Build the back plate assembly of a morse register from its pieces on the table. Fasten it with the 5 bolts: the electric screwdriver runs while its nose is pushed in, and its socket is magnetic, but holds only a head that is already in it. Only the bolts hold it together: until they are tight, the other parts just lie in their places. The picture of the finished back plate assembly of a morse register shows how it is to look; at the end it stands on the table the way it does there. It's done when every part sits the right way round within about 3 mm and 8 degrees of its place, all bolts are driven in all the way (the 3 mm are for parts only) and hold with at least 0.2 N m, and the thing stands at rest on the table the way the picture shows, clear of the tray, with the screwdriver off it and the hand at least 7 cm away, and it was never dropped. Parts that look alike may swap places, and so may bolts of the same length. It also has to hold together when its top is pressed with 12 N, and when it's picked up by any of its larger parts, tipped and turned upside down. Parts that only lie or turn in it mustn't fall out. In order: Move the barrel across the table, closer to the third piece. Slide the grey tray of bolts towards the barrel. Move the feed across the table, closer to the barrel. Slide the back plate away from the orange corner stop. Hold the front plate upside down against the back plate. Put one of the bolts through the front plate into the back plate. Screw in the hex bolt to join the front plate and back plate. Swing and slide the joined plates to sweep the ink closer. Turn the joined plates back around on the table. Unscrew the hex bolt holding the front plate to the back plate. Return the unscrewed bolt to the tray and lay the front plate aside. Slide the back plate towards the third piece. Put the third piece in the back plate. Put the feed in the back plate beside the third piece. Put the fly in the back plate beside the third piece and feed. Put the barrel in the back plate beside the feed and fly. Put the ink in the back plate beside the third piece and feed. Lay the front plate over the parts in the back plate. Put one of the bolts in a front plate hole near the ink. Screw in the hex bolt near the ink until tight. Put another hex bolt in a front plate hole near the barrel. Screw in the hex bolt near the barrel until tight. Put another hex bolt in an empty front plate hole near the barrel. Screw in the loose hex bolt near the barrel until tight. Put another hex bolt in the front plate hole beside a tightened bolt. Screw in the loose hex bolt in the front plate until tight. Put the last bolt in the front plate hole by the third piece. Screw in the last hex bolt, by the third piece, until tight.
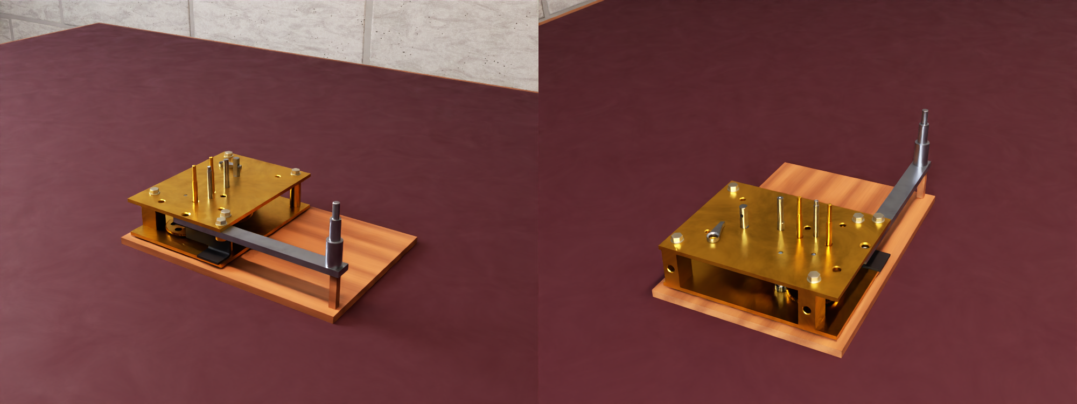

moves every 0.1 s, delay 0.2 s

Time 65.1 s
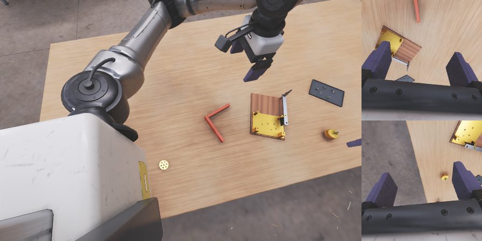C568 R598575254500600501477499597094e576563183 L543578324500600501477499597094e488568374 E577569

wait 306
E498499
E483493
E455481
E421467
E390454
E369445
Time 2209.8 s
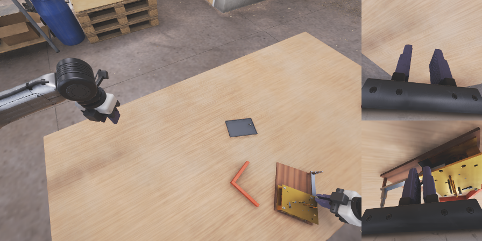C562 R636659246479596518435500424008e646558178 L437605308500600501599500485032e368566267 E502562

hold
hold
R500496500
R500492500500500500518
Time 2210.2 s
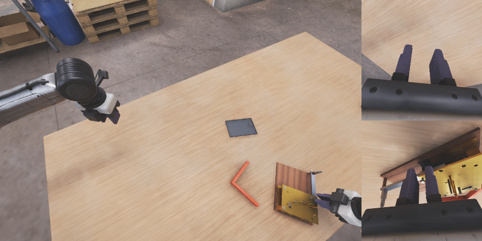C562 R636659246479596518435500424014e646558178 L437605308500600501599500485032e368566267 E502562

R500489499
R501488499
R503484498
R504480497
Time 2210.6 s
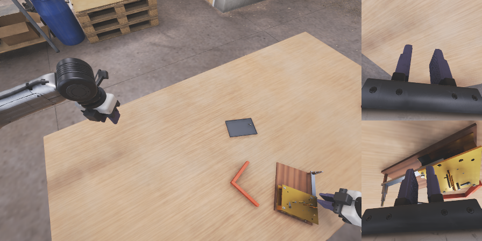C562 R636655245479596518435500424022e646557176 L437605308500600501599500485032e368566267 E502562

R504482496e495497486
R503487497
R502494499
hold
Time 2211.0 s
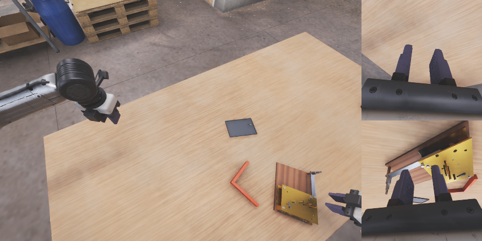C562 R638648244479596518435500424032e644556171 L437605308500600501599500485032e368566267 E502562

hold
hold
hold
hold
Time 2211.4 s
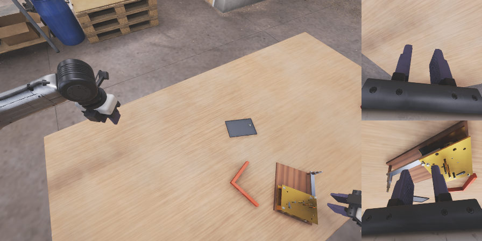C562 R638647244479596518435500424032e644555170 L437605308500600501599500485032e368566267 E502562

hold
hold
hold
hold
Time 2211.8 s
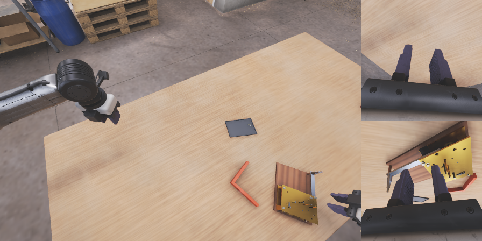C562 R638647244479596518435500424032e644555170 L437605308500600501599500485032e368566267 E502562

hold
hold
hold
hold
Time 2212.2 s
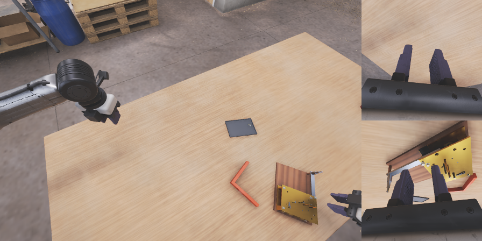C562 R638647244479596518435500424032e644555170 L437605308500600501599500485032e368566267 E502562

hold
hold
hold
hold
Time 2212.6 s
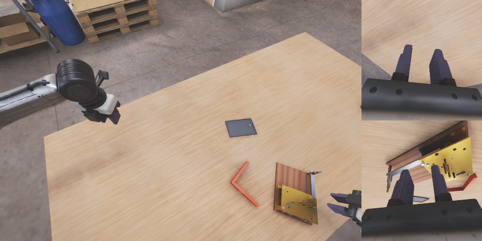C562 R638647244479596518435500424032e644555170 L437605308500600501599500485032e368566267 E502562

hold
hold
hold
hold
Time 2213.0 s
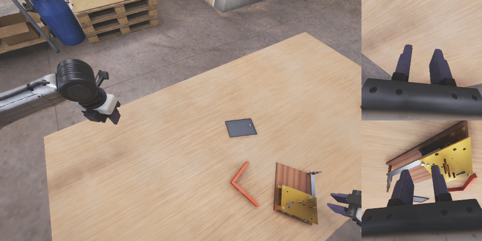C562 R638647244479596518435500424032e644555170 L437605308500600501599500485032e368566267 E502562

hold
hold
hold
hold
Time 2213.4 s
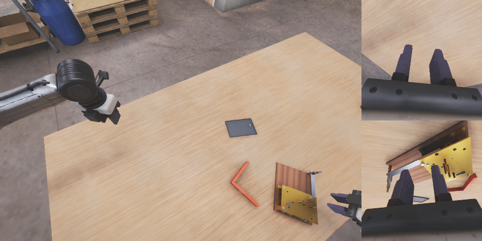C562 R638647244479596518435500424032e644555170 L437605308500600501599500485032e368566267 E502562

hold
hold
hold
hold
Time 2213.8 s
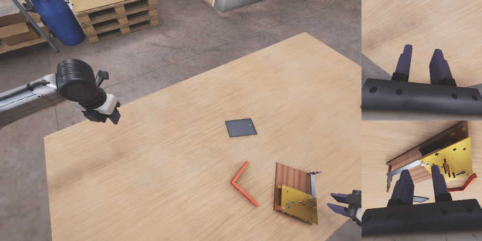C562 R638647244479596518435500424032e644555170 L437605308500600501599500485032e368566267 E502562

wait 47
R500499500500499500484
R498501500499488499500
R497504501498472496500
R496507502498459494500
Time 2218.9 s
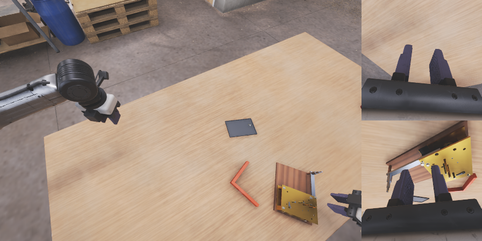C562 R638647244479596518435499424032e644555170 L437605308500600501599500485032e368566267 E502562

R496508502498451494500e506508520
R496509502499447493500
R496508502500446493500
R497507503502446493500
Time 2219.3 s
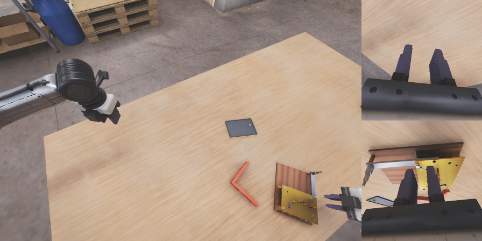C562 R637649244480598503485500401016e646556176 L437605308500600501599500485032e368566267 E502562

R496508505504445493500 L500501500
R496507505505446494500e502505508
R497507505505446495500
R497507504505455496500
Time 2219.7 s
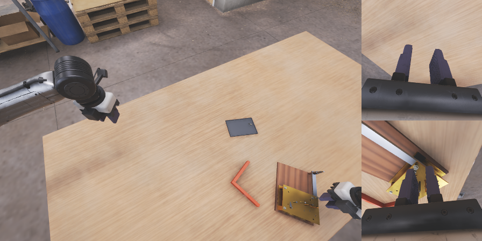C562 R635651246493600494561500421016e648557183 L437603308500600501599500485032e368565267 E502562

R498508503504469498500
R499508502502483499500
R499508500
R499506500
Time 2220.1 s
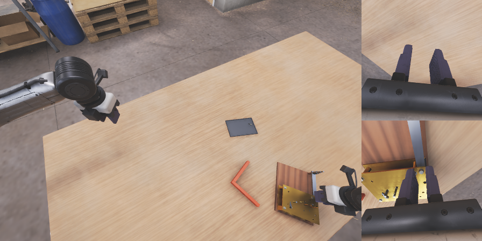C562 R634655248501600499597499474016e648558185 L437604308500600501599500485032e368566267 E502562

hold
hold
hold
hold
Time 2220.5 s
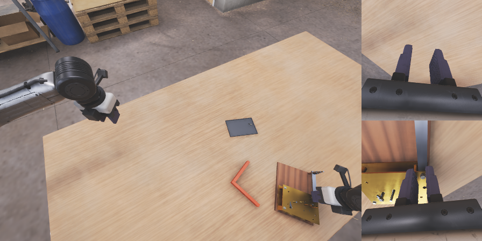C562 R634657248501600500598499479016e648559187 L437604308500600501599500485032e368566267 E502562

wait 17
R501500499
R502500499
hold
hold
hold
hold
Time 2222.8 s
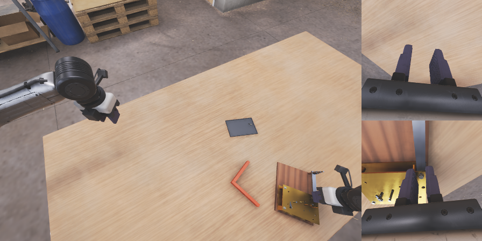C562 R634657248501600500598499479016e648559187 L437604308500600501599500485032e368566267 E502562

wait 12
R500501500500500500496
R499501500
R499500500500505500496
R500500500500526500500
R500501500500548500497e500503498
R500501501500557500500
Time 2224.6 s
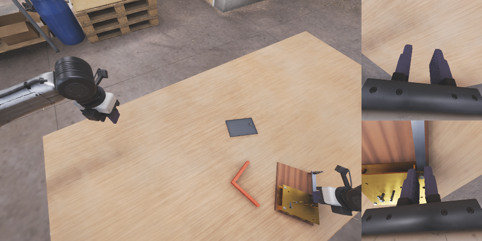C562 R634657248501600500596499472012e648559187 L437604308500600501599500485032e368566267 E502562

R500500501500559500497
R500500500500559500497
R500500500500559500497e500503497
R500500500500559500500
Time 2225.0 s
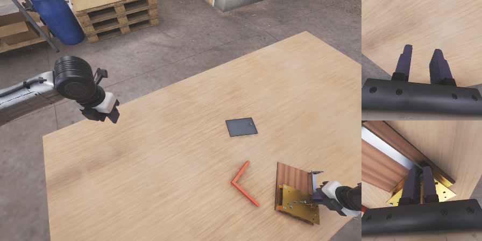C562 R634657248500600499543499410009e648560187 L437604308500600501599500485032e368565267 E502562

R500500500500559500500
R500500500500559500500
R500500500500559500500e500503497
R500500500500558500500
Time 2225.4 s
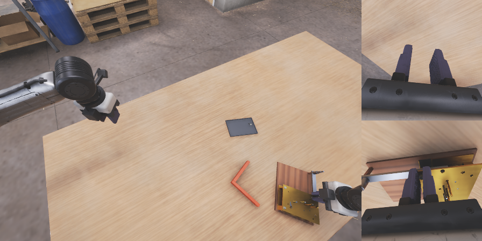C562 R634657248499600499459499409008e648561186 L437604308500600501599500485032e368565267 E502562

R500500500500559500500
R500500500500559500500
R500500500500559500500e500504497
R500500500500559500500
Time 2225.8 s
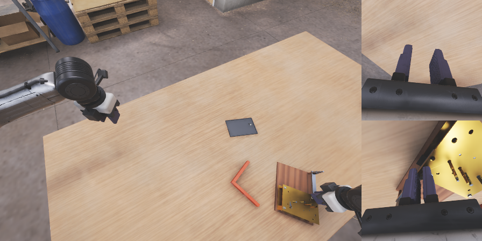C562 R633658248499600500404499473008e648562185 L437604308500600501599500485032e368566267 E502562

R500500501500559500500
R500500501500559500500
R500500501500559500500e500503497
R501500501500559500500
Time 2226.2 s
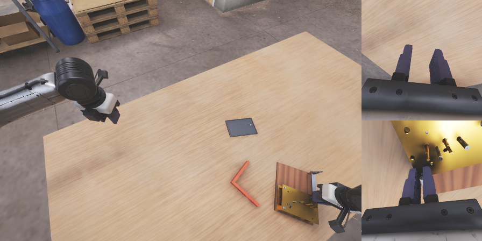C562 R633658248499600500417499556008e648563184 L437604308500600501599500485032e368566267 E502562

R501500500500558500500
R501500500500559499500e500503497
R501500500500559499500
R501500500500559500500
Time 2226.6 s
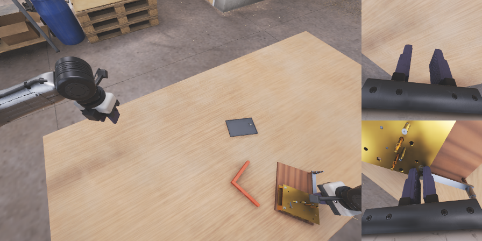C562 R634658248499600501489499599008e648563184 L437604308500600501599500485032e368566267 E502562

R501500500500553500504
R500500500500532499500
R500499500500511499500
hold
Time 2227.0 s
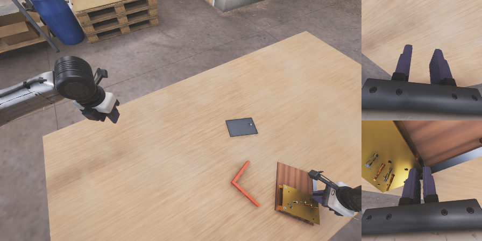C562 R634657248500600500564500577008e648564183 L437604308500600501599500485032e368565267 E502562

R500499500500500500500
R500500500
hold
hold
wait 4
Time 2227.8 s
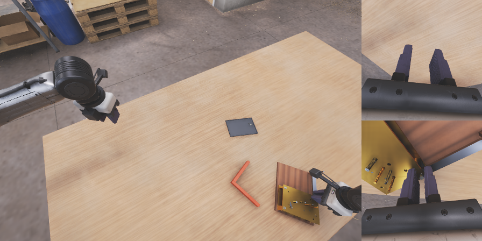C562 R634657248501600500567499575012e648564183 L437604308500600501599500485032e368565267 E502562

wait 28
R500500500500490500500
R500499500500468500500e500501498
R500499500500451500500
R500500500500446500500
R500501500500445500500
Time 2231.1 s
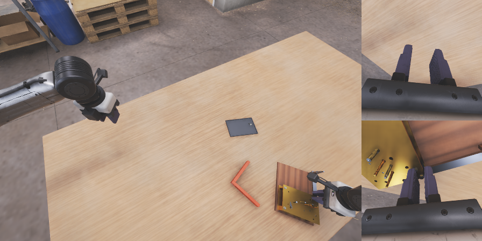C562 R634657248501600501541499591012e648564183 L437603308500600501599500485032e368565267 E502562

R500500500500444500500e500499500
R500500500500444500500
R500500500500444500500
R500500500500445500500
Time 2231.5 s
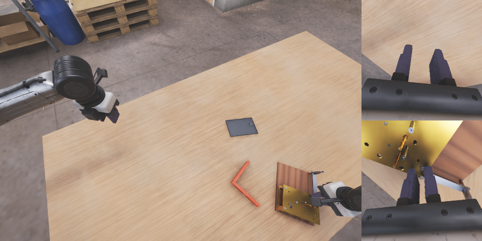C562 R633656248500600501461499592012e648562183 L437603308500600501599500485032e368565267 E502562

R500500501500445500500
R500500500500444500500e500500500
R500499500500444500500 Le500496500
R500499499500445500500e500500500
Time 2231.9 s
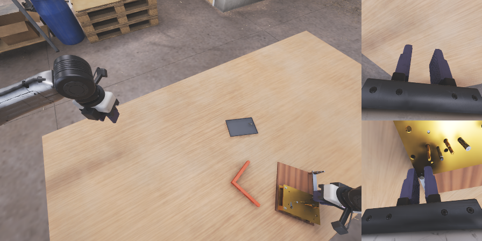C562 R633656248499600501406499534012e648561185 L437603308500600501599500485032e368565267 E502562

R501500500500445500500
R500501500500444500500
R500500499499444500500
R500500500500445500500
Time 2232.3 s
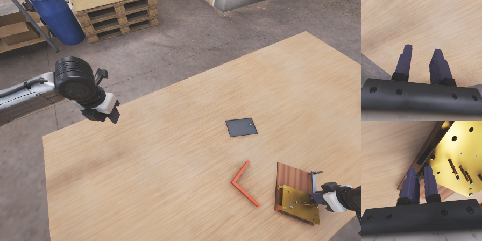C562 R634657248499600500411499454012e648561185 L437604308500600501599500485032e368565267 E502562

R500500501500445500500e500500500
R500500500500445500500
R500500500500444500500
R500500500500444500500
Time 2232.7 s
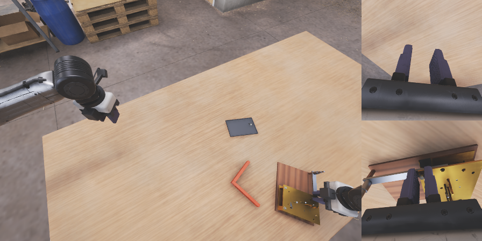C562 R634656248499600499473499404012e648559186 L437603308500600501599500485032e368565267 E502562

R500500501500445500500
R500500500501445500500e500500499
R500500500501444500500
R500500500500444500500
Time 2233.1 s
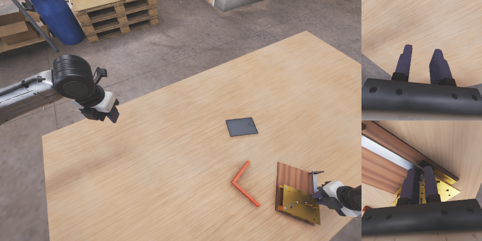C562 R634656248500600499552499414012e648559187 L437603308500600501599500485032e368565267 E502562

R500500500500445500500
R500500500500455500497
R500500500500476500497
R500500500500493500497
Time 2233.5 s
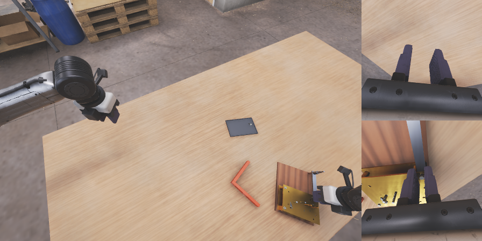C562 R634657248501600500598499478012e648559187 L437603308500600501599500485032e368565267 E502562

R500500500500500500497
R500500500
hold
R500500500500511500500e500503497
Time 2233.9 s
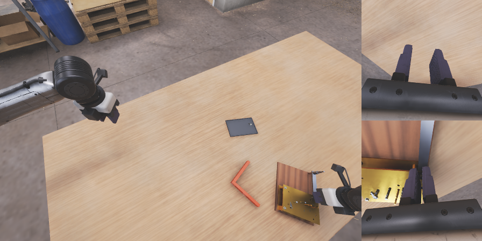C562 R634657248501600500600499491007e648558187 L437603308500600501599500485032e368565267 E502562

R500500500500534500500
R500500500500552500500
R500500500500558500500
R500500500500559500500e500503497
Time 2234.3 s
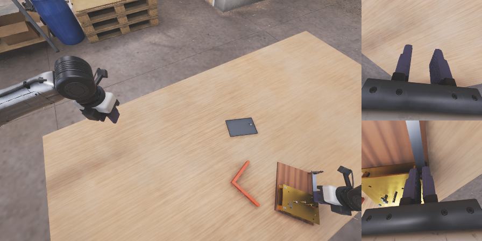C562 R634657248501600500591499459007e648559187 L437604308500600501599500485032e368565267 E502562

R500500500500559500500
R500500500500559500500
R500500500500559500500
R500500500500559500500e500503498
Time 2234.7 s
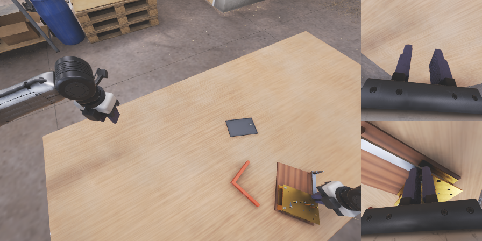C562 R634657248500600499528499404007e648560186 L437604308500600501599500485032e368565267 E502562

R500500500500559500500
R500500500500559500500
R500500500500558500500
R500500500500559500500e500504497
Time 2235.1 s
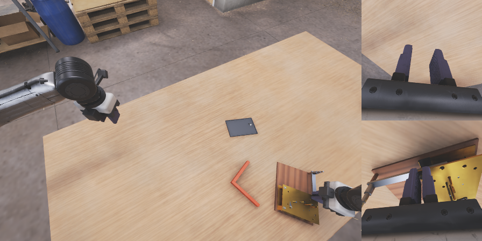C562 R634658248500600500444500417007e648561185 L437604308500600501599500485032e368565267 E502562

R500500500500559500500
R500500500500559500500
R500500500500559500500
R500500500500559500500e500503498
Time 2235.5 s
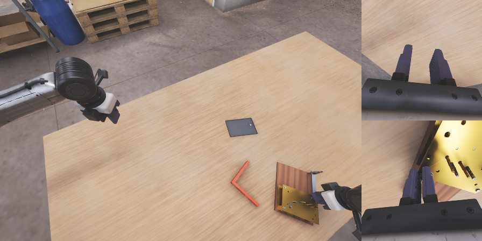C562 R633658248499600500401500489007e648562185 L437604308500600501599500485032e368566267 E502562

R500500500500559500500
R500500500500559500500
R500500500500559500500e500503498
R500500500500559500500
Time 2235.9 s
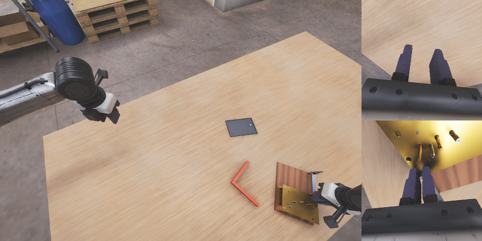C562 R633658248500600501428499569007e648563184 L437604308500600501599500485032e368566267 E502562

R500500500501559500500
R501500500501559500500
R501500500500559500500e499504497
R501500500500548500505 Le500499500
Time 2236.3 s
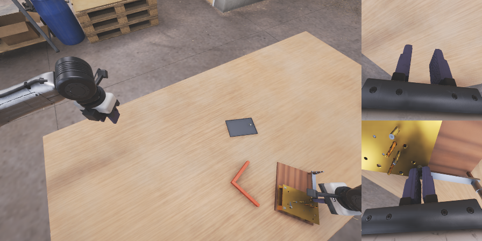C562 R634658248500600501507499600007e648563184 L437604308500600501599500485032e368565267 E502562

R501500500500525500500
hold
hold
hold
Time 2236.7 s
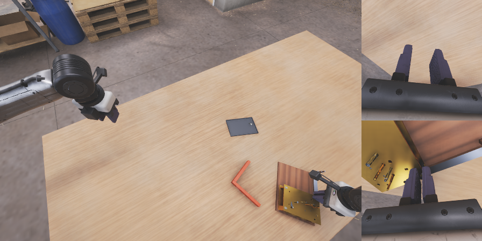C562 R634656248500600501558499581007e648563183 L437602308500600501599500485032e368564267 E502562

hold
hold
R500500500
hold
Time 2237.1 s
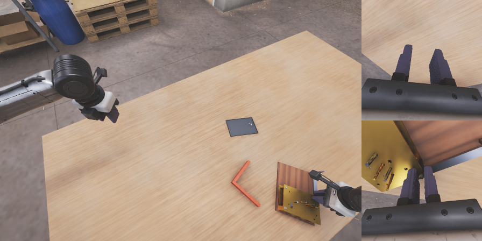C562 R634656248500600501558499581012e648563183 L437603308500600501599500485032e368564267 E502562

hold
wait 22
R500500500500485500500
R500500500500462500500
R500500500500446500500
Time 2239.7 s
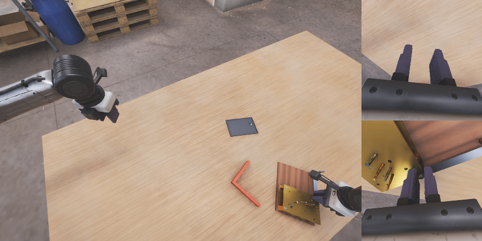C562 R634656248500600501558499582012e648563183 L437603308500600501599500485032e368564267 E502562

R500499500500441500500e500499500
R500499500500441500500
R500499499500441500500
R500500499500441500500
